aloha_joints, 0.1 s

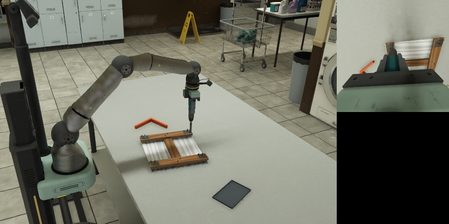R joints -6 42 -3 65 2 74 12, 674 49 167, 0 0 -100, -15 -99 0, 27. Torso joints 404. Base. Camera -22 -1293 919, 35 82 -45, 92 -39 0
[-0.103, 0.726, -0.048, 1.129, 0.032, 1.287, 0.209, 0.25, 0.404, 0.000, 0.000, 0.000]

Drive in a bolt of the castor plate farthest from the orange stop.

[-0.093, 0.724, -0.042, 1.142, 0.042, 1.274, 0.200, 0.15, 0.404, 0.000, 0.000, 0.000]
